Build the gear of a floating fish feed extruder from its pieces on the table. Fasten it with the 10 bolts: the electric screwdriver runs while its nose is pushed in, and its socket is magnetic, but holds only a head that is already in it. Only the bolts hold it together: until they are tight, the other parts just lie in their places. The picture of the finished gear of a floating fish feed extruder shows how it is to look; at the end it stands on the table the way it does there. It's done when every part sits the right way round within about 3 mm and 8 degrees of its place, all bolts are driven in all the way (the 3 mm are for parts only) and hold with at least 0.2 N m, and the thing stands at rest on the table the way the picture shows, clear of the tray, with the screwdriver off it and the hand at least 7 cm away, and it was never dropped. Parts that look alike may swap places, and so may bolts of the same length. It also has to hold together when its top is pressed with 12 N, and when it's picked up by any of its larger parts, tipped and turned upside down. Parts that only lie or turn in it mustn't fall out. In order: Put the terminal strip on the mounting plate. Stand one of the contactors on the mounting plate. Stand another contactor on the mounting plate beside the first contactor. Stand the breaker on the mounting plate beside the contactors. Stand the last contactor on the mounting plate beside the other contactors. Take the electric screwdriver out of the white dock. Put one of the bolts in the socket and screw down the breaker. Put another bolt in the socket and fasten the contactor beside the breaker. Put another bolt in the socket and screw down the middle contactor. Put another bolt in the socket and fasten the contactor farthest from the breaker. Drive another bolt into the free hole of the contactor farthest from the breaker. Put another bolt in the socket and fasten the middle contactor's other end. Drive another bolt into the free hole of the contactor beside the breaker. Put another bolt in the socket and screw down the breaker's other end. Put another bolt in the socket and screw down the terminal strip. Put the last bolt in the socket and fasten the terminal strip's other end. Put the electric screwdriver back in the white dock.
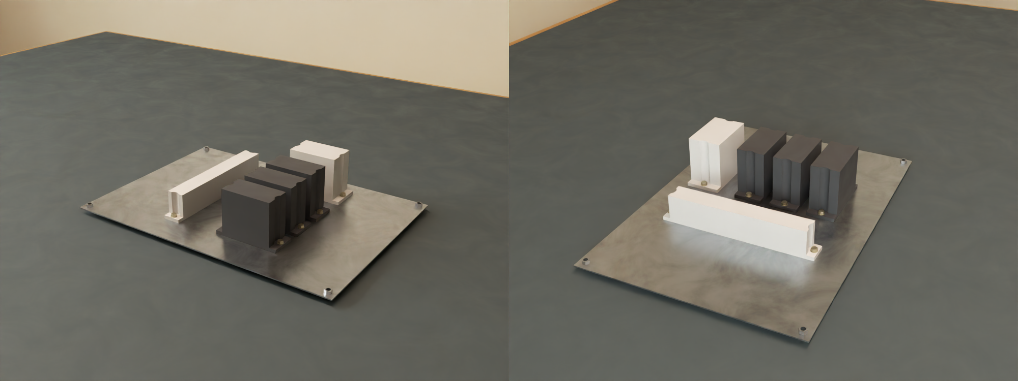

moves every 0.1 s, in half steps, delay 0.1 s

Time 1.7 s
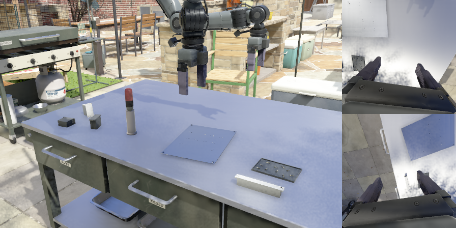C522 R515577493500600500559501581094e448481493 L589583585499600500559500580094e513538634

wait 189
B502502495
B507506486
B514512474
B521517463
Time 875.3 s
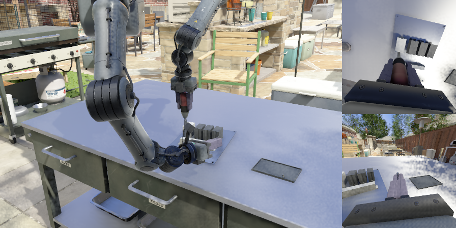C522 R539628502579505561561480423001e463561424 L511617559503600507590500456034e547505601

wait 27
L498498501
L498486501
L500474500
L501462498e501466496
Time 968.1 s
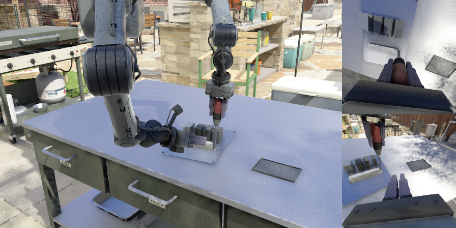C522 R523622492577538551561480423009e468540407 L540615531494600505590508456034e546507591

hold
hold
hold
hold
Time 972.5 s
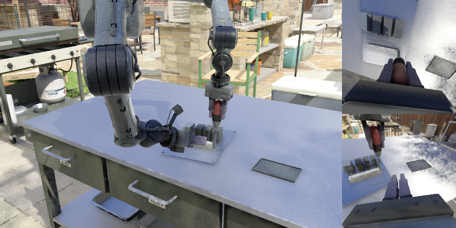C522 R524622492577538551561480423009e468540407 L540617531494600504590507456034e546509591

hold
hold
hold
hold
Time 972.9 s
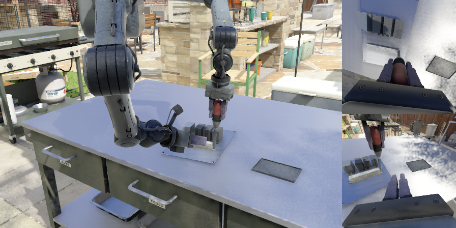C522 R524622492577538551561480423009e468540408 L540617531494600504590507456034e546509591

hold
hold
hold
hold
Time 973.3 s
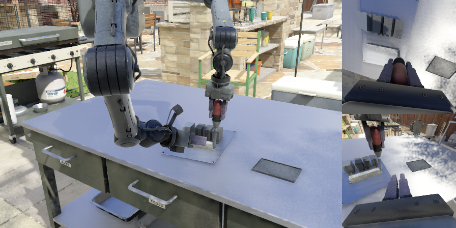C522 R523622492577538551561480423009e468540408 L540617531494600504590507457034e546509591

hold
hold
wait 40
R500498500 L502500501
R502490499 L502488501
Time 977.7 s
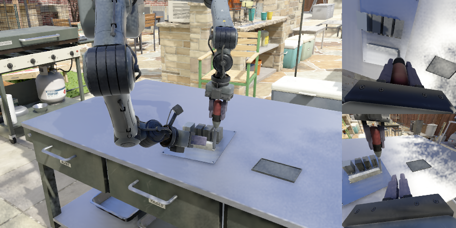C522 R524622492577538551561480423009e468540407 L540617531494600504590507456034e546509591

R502484499 L502476499
R502480499 L505464497
R502480499 L503456495
R502486501 L503442495e502458501
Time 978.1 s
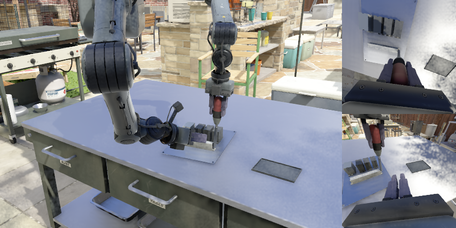C522 R524618492577538551561480423009e467537406 L541611531495600503590506456034e547504592

R499492502e501496498 L498430501500494500500
L480428513501478498500e502460523
R499498502e499504496 L453432523501466498500e501454527
L440434525501456496500e498442524
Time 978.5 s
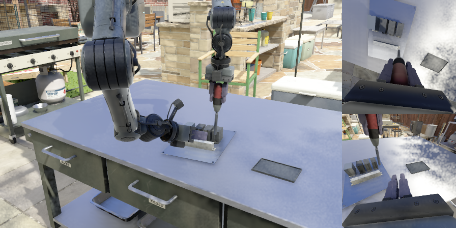C522 R524616492577538551561480423009e468536406 L537596532496600503594505467034e547494597

L432442532501450496500e494448521
L432440532499448496500e493440517
L434444532501450498500
L437446529500452500500e489450511
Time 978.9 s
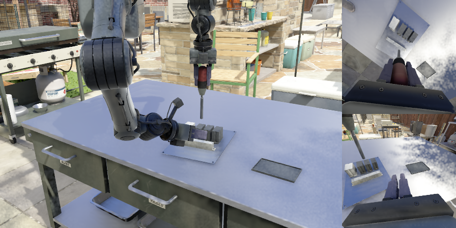C522 R524616492577538551561480423009e468536406 L523583539499600501600501504034e546483601

L444452524498458499500e484442504
L458464518501470498500
L475480510500482500500
L489492503
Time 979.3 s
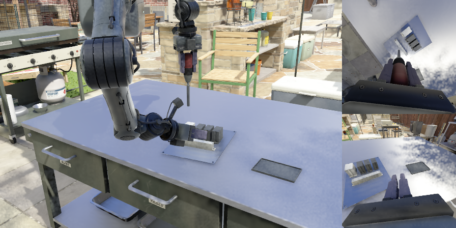C522 R524617492577538551561480423009e468536406 L512574544500600501595500531034e544474602

L498496501500498500500
hold
hold
hold
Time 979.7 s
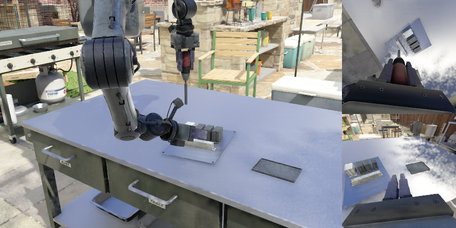C522 R524617492577538551561480423009e468536406 L511573544500600501595500533034e544474602

hold
B499500501
B493503509
B483508523
B471513539
B461517551
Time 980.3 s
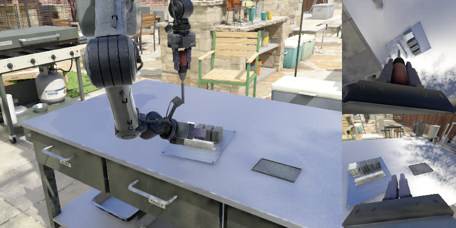C522 R521616500573538556566480428009e470536411 L505573551500600501592500539034e533474612

L496500501 B454520560
B450521566
B448521569
B449521568
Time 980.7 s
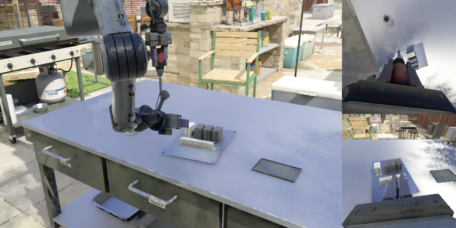C522 R505617524561538570579480442009e474536426 L480573570500600501583500556034e496474635

B453519563
B459517554
B468514542
B479510529
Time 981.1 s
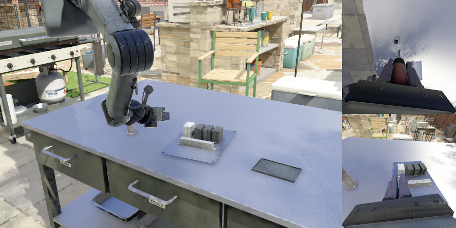C522 R489617540548538579588480456009e475536439 L455574582500600501572500570034e461474649

B490504514
hold
hold
hold
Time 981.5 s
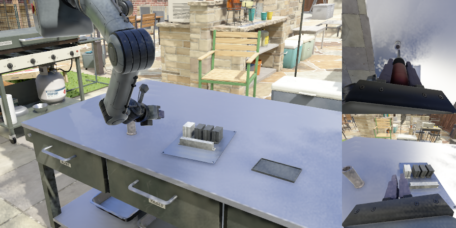C522 R487617542546538580589480459009e475536440 L453573583500600501570500571034e456474650

hold
hold
hold
hold
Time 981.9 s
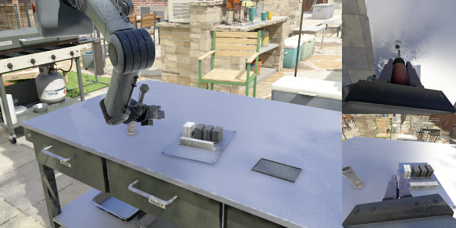C522 R487617542546538580589480459009e475536440 L453573583500600501570500571034e456474650

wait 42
L500500500
L498510499
L496522499
L497534497
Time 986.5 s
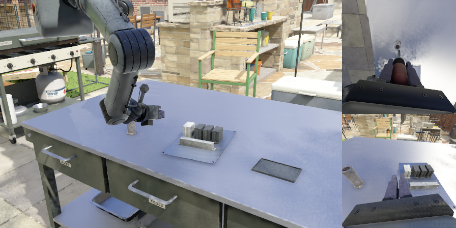C522 R487617542546538580589480459009e475536440 L452575583500600501570500571034e457476649

L495542497
L495546497
L495544497
L496540499
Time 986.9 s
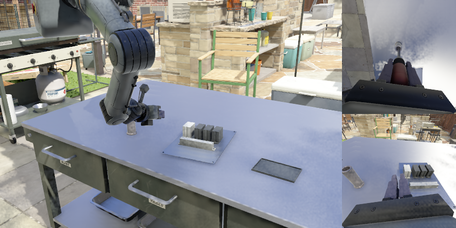C522 R487617542546538580589480459009e475536440 L451585582500600501570500571034e460484647

L499538502
L499540502499500502500
L499542502e506528493
L500552500
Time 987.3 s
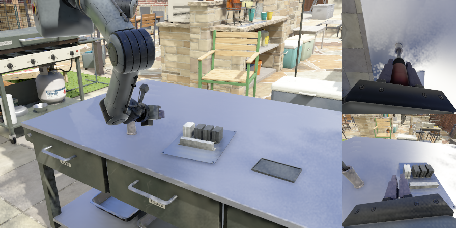C522 R487617542546538580589480459009e475536441 L451595582499600501570501571034e461491646

L501560498
L499562498
L500558500
L500546500e503530490
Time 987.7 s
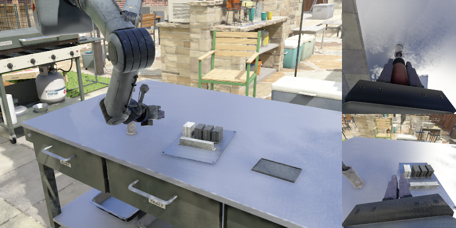C522 R487617542546538580589480459009e475536441 L451608582499600501570501571034e462502644

L499532502
L500520500
L500514500
L498514499
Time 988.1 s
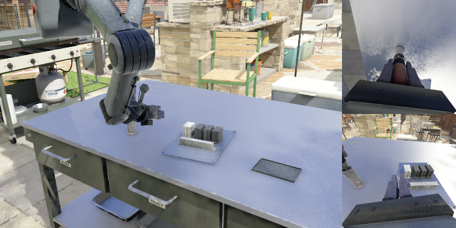C522 R487617542546538580589480459009e475536440 L451616582499600500570501571034e462506643

L498512499
L500508500
hold
hold
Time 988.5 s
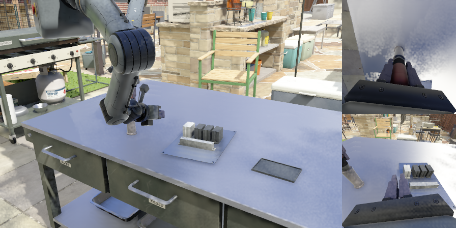C522 R487617542546538580589480459009e475536440 L451618582499600501570500571034e462507643

L498498499
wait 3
L498500499500500500528
hold
hold
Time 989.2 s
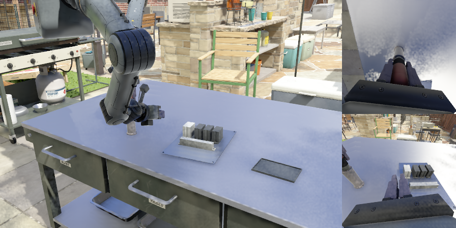C522 R487617542546538580589480459009e475536440 L451618582500600501570500571034e462507642

hold
hold
hold
hold
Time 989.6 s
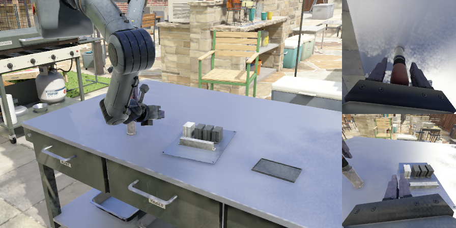C522 R487617542546538580589480459009e475536440 L451618582499600501570500571062e462507642

hold
L500494500
L500482500
L500466500
L498454499
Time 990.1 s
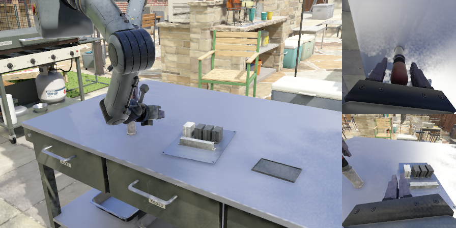C522 R487617542546538580589480459009e475536440 L451614582499600500570500571062e462505643

L499446502e498454506
L499438502
L501438502
L501442502
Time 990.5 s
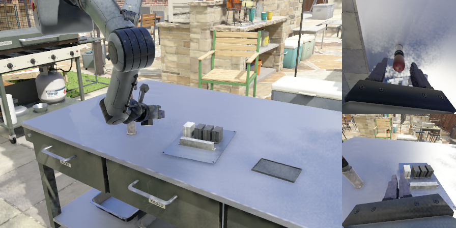C522 R487617542546538580589480459009e475536441 L451601582499600500570500571062e462495645

L502450501
L501466498
L501480498
hold
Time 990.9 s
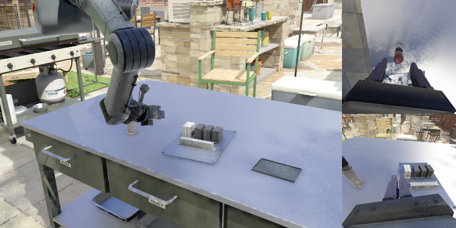C522 R487617542546538580589480459009e475536441 L451592582499600501570500571062e461489646

hold
hold
hold
hold
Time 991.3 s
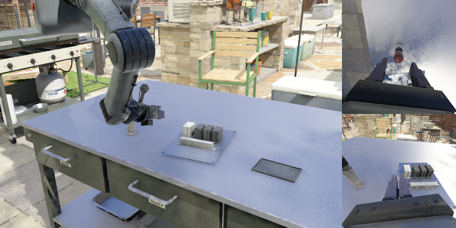C522 R487617542546538580589480459009e475536441 L451592582499600501570500571062e461489646

hold
hold
hold
hold
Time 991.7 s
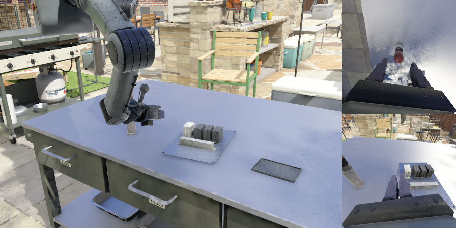C522 R487617542546538580589480459009e475536441 L451592582499600501570500571062e461489646

done
